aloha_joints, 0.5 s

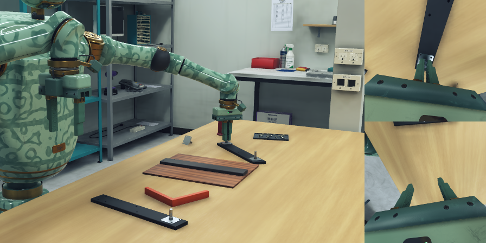R joints 98 65 -72 116 144 -131 12, 439 -311 257, 0 0 -100, 100 -4 0, 62. L joints 79 71 -92 49 123 -82 138, 442 665 38, 1 0 -100, -66 -75 0, 7. Torso joints 273. Base. Camera 1165 -1198 502, -43 88 -20, 89 45 2
[1.387, 1.243, -1.610, 0.853, 2.154, -1.430, 2.402, 0.06, 1.702, 1.126, -1.264, 2.018, 2.506, -2.292, 0.204, 0.57, 0.273, 0.000, 0.000, 0.000]

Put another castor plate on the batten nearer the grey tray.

[1.376, 1.244, -1.609, 0.852, 2.155, -1.419, 2.393, 0.00, 1.702, 1.126, -1.264, 2.019, 2.506, -2.292, 0.204, 0.57, 0.273, 0.000, 0.000, 0.000]
